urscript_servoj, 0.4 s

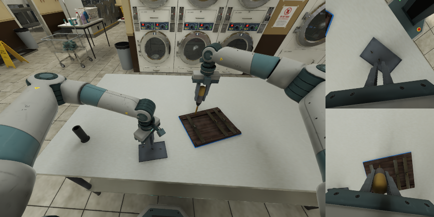R joints 93 30 -91 82 -88 91 52, 696 -185 167, 0 -1 -100, -1 -100 1, 35. L joints 87 29 -105 125 -102 78 -24, 452 88 38, 0 0 -100, -85 52 0, 15. Torso joints 647. Base. Camera 137 4 616, 72 4 -70, 5 -100 0
servoj([1.6259, 0.5255, -1.5932, 1.4230, -1.5289, 1.5855, 0.9052]) # right
rq_move(186) # right
servoj([1.5187, 0.5016, -1.8297, 2.1771, -1.7769, 1.3651, -0.4119]) # left
rq_move(226) # left
set_torso([0.647])
set_base([0.000, 0.000, 0.0000])

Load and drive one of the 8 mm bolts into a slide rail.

servoj([1.6191, 0.5274, -1.5952, 1.4253, -1.5338, 1.5770, 0.9062]) # right
rq_move(205) # right
servoj([1.5190, 0.5014, -1.8294, 2.1759, -1.7756, 1.3651, -0.4131]) # left
set_base([0.000, 0.000, 0.0001])
